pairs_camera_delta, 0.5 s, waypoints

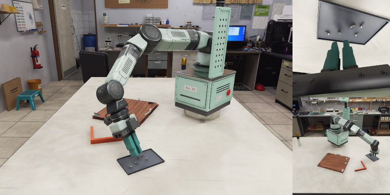R -36 188 775, 39 92 6, 53 -27 80, 12. Camera 487, 1 -94 -33

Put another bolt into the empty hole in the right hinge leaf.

position x=-3 y=+27 z=+11 rotation rx=-13.7 ry=+7.7 rz=-20.1
